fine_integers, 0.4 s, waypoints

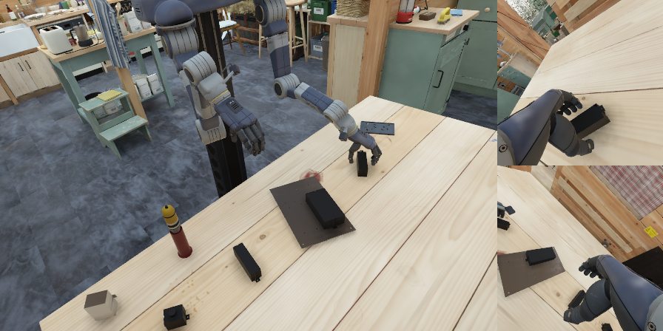R 443 -270 1083, 0 0 -100, 98 18 0, 81, tips 15 -1 125, 21 95 126, 4 95 126, -13 96 122, -28 96 106. L 565 184 800, 0 0 -100, -81 -58 0, 65, tips 15 -7 124, 21 -86 125, 4 -87 125, -13 -87 122, -27 -90 109. Base. Camera 1007 -695 1562, -63 47 -62, 66 74 -12
44277,-26957,108334,-20144,-24052,-24,8143,1535,-145,12451,2115,9509,12584,385,9485,12586,-1254,9578,12187,-2759,9641,10641,56451,18357,80018,27916,-14384,-24,6453,1465,-715,12405,2135,-8641,12508,395,-8695,12494,-1286,-8744,12190,-2745,-8972,10905,0,0,0

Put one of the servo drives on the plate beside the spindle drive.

44272,-26964,108332,-20144,-24052,-24,8129,1525,-144,12449,2115,9579,12583,390,9555,12580,-1250,9659,12185,-2828,9685,10632,56436,18356,79491,27921,-14384,6,6282,1467,-957,12404,2134,-8399,12508,396,-8503,12495,-1284,-8553,12191,-2745,-8821,10909,0,0,0
